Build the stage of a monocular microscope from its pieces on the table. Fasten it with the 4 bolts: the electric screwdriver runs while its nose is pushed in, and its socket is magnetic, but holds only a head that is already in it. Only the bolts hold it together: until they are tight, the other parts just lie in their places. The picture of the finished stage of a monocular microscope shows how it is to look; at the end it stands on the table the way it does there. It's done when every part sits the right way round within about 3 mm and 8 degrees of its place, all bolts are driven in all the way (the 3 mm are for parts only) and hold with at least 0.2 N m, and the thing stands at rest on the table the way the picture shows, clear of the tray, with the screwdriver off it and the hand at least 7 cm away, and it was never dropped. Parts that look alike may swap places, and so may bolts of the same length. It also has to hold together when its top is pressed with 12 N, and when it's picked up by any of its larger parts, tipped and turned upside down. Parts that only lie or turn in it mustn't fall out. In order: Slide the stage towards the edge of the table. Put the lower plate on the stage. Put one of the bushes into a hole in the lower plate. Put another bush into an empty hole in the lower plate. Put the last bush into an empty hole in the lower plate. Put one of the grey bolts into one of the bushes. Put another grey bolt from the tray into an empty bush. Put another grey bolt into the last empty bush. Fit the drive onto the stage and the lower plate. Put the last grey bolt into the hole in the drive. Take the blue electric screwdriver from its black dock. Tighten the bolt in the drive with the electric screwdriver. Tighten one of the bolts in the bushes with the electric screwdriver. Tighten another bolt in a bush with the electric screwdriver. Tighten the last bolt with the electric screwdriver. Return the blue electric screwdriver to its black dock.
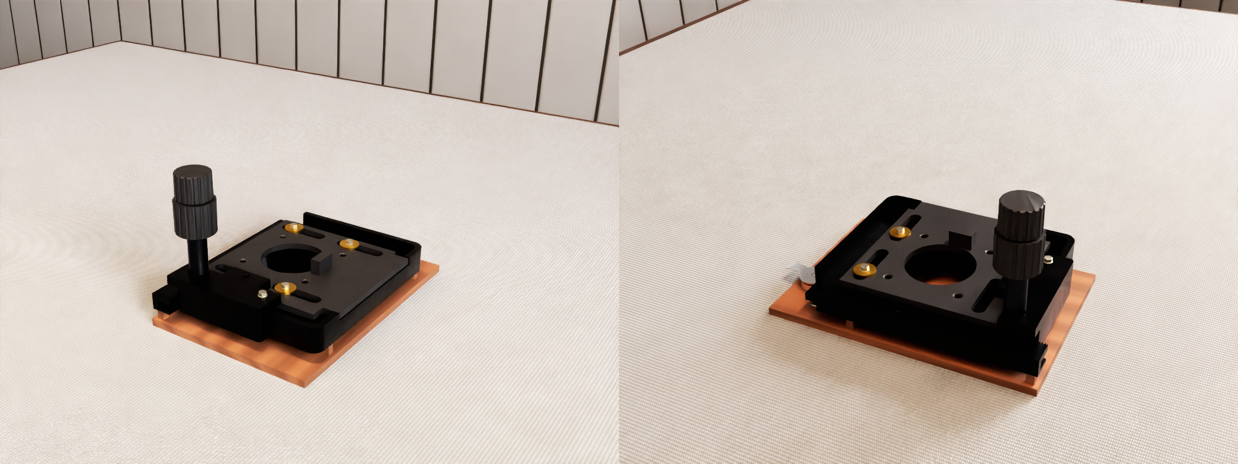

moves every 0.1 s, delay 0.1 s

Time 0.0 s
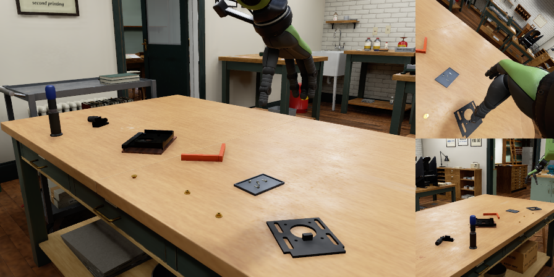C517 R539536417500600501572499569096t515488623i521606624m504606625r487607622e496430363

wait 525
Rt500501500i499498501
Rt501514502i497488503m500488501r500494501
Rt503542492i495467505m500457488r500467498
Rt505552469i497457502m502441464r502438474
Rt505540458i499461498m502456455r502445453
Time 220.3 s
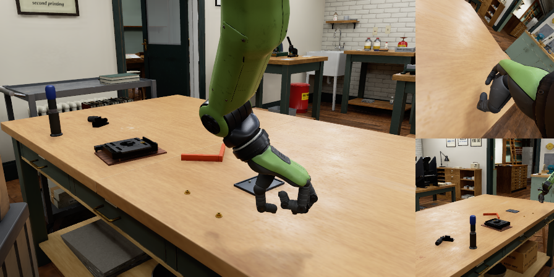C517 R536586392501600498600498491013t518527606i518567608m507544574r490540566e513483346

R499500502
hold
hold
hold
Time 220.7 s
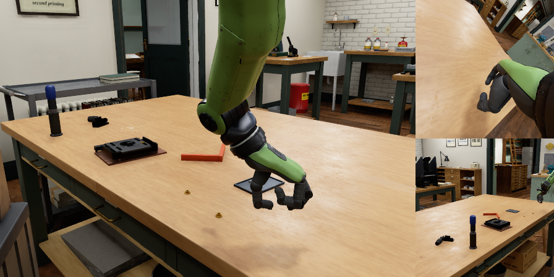C517 R535586393501600498600499492013t518527606i518567608m507544574r490540566e512484347

R499500502
hold
R500500499 B500500500
hold
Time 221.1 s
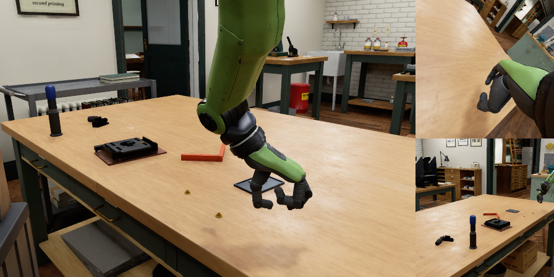C517 R535586393501600498600499491013t518527606i518567608m507544574r490540566e512484347

hold
hold
hold
hold
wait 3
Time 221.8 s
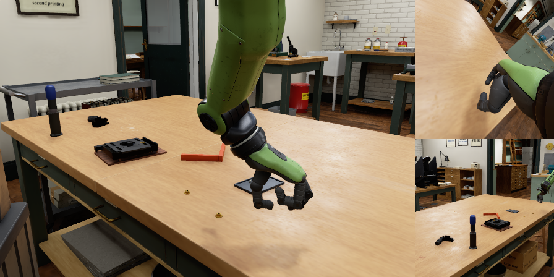C517 R535586393501600498600499491013t518527606i518567608m507544574r490540566e513484347

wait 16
R499500503500499500500
R497501510501496502500
R494504520502492504500
R490507531503488505500
R486508537504484506500
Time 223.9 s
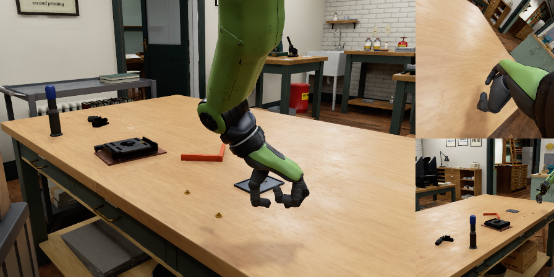C517 R533588399498600500600502500013t518527606i518567608m507544574r490540566e512486349

R485507539504483506500
R485506537505483506500
R484505535506483505500
R483505534506483505500
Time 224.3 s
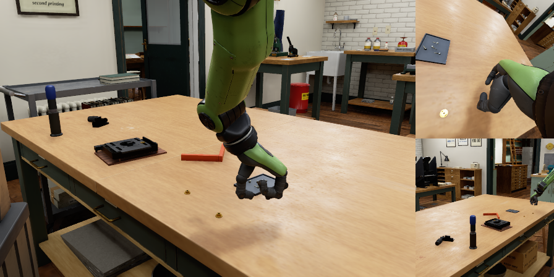C517 R527591415488599504596511525013t518527606i518567608m507544574r490540566e510490353

R480505534506483504500
R478504533507483504500
R476504533508483504500
R474505532508483503500
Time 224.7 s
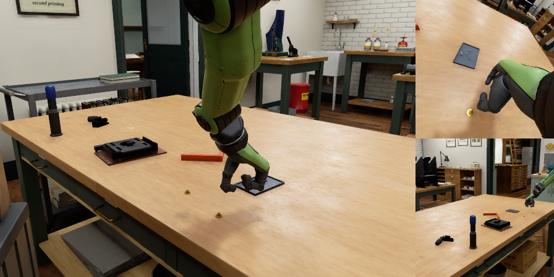C517 R516593432479597510584513552013t518527606i518567608m507544574r490540566e505495357

R471506531508483503500
R468507528509484502500
R467508525509484502500
R467509522509485501500
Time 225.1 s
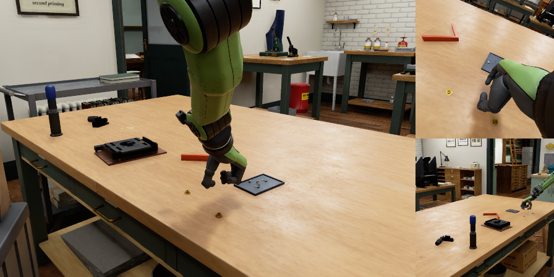C517 R502596444473595516569507572013t518527606i518567608m507544574r490540566e498502362

R470511518508488501500
R476511513507491501500
R484509507504494500500
R491505503502497500500
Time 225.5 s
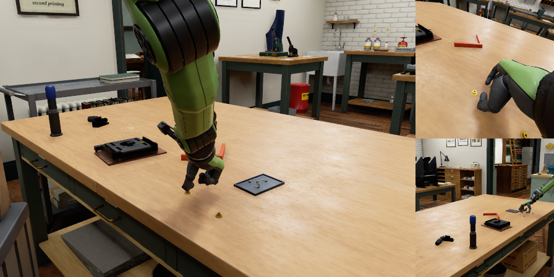C517 R492600450470593521558500581013t518527606i518567608m507544574r490540566e490507365

R495502501
hold
hold
hold
